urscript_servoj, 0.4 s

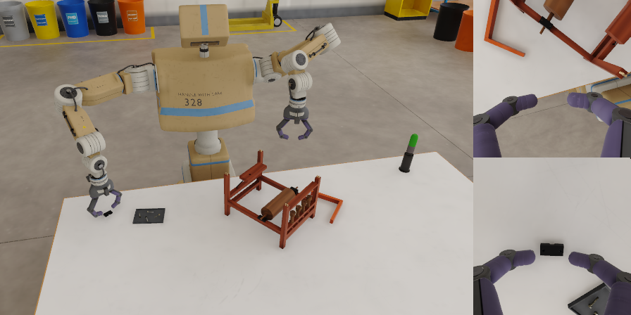R joints 100 59 -125 95 -62 2 0, 366 -443 15, 0 1 -100, -58 81 0, 39, tips 0 -28 130, 0 27 131. L joints 141 36 -126 114 -71 33 -125, 361 287 248, 0 0 -100, -26 -96 0, 35, tips 0 26 130, 0 -25 131. Torso joints 452. Base. Camera 1525 -185 1006, -81 17 -56, 21 98 1
servoj([1.7500, 1.0263, -2.1730, 1.6527, -1.0833, 0.0377, -0.0070]) # right
rq_move(176) # right
set_thumb([0.000, -0.028, 0.130]) # right
set_index([0.000, 0.027, 0.131]) # right
servoj([2.4580, 0.6362, -2.1945, 1.9866, -1.2458, 0.5758, -2.1749]) # left
rq_move(185) # left
set_thumb([0.000, 0.026, 0.130]) # left
set_index([0.000, -0.025, 0.131]) # left
set_torso([0.452])
set_base([0.000, 0.000, 0.0000])

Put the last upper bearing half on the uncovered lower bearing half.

servoj([1.7063, 1.0149, -2.1749, 1.6294, -1.0453, 0.0240, -0.0143]) # right
